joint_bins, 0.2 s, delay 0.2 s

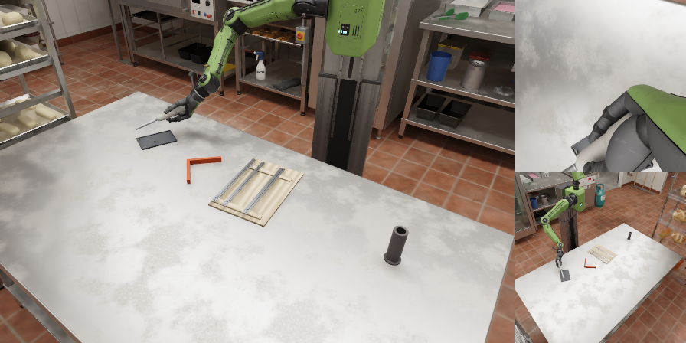R joints -40 68 87 -38 -108, 321 -674 84, 80 -58 -18, -38 -24 -89, 21, tips 16 22 124, 24 57 125, 6 59 125, -11 44 56. Torso joints 737. Base. Camera 1529 183 845, -75 -29 -59, -35 94 0

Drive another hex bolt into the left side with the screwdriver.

118 135 128 135 115 16 128 128 128 128 128 128 128 128 128 128 128 128 128 128 128 128
